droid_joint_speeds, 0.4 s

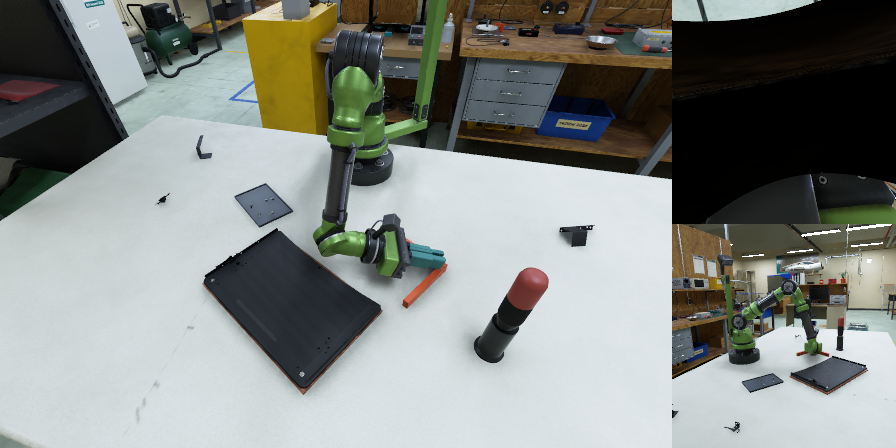R joints 36 53 -7 109 47 100 -14, 394 -72 37, 47 84 -27, -87 49 0, 6. Camera 678 -441 542, -65 33 -69, 47 88 -2

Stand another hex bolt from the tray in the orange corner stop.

[-0.02, -0.02, 0.00, 0.01, 0.01, -0.01, 0.01, 0.96]
